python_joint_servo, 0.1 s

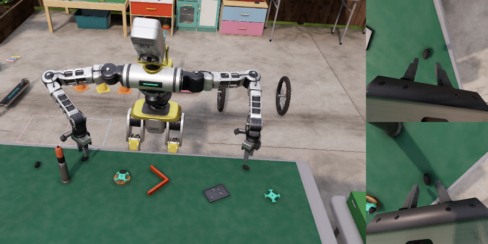R joints 57 81 -81 126 -109 74 -96, 307 -324 59, 0 0 -100, -59 -81 0, 42. L joints 87 108 -105 108 -95 73 -123, 251 530 91, 0 1 -100, -83 56 0, 42. Torso joints 392. Base. Camera 1525 248 1286, -78 -4 -62, -9 99 5
right.servo_j([0.994, 1.419, -1.416, 2.205, -1.895, 1.291, -1.684])
right.gripper.move(0.042)
left.servo_j([1.518, 1.887, -1.826, 1.888, -1.657, 1.275, -2.150])
left.gripper.move(0.042)
torso.move(0.392)
base.move(0.000, 0.000, 0.000)

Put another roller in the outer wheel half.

right.servo_j([0.943, 1.389, -1.446, 2.163, -1.955, 1.231, -1.667])
